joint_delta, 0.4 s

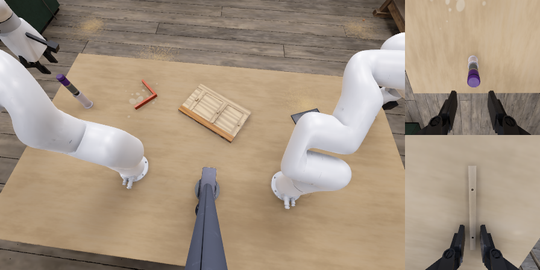R joints -9 47 -43 98 39 52 -82, 477 -739 27, 0 1 -100, 23 -97 -1, 25. L joints 8 -11 -52 116 -9 71 -131, 357 660 275, 0 0 -100, -100 0 0, 50. Camera -100 7 785, 41 5 -91, 12 -99 0

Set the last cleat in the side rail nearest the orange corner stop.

R500500501500499500498475
